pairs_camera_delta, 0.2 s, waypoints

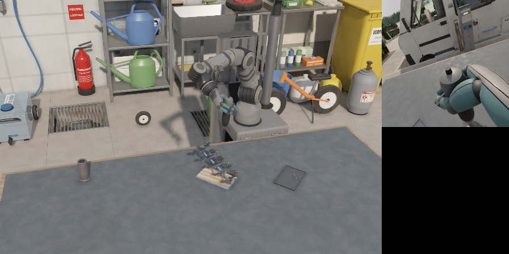R 171 -68 1549, 85 48 21, -18 65 -74, 0, tips 13 31 103, 18 45 104, 4 42 104. Base. Camera 1843, 1 -86 -52

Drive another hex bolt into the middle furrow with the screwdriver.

position x=-20 y=+14 z=+8 rotation rx=-2.5 ry=+4.9 rz=-0.5 grip=-1 thumb thumb_x=+1 thumb_y=+3 thumb_z=-1 index index_x=-1 index_y=-4 index_z=-1 middle middle_x=+0 middle_y=-1 middle_z=-1 | base forward=+0 left=+0 turn_left=+0.0
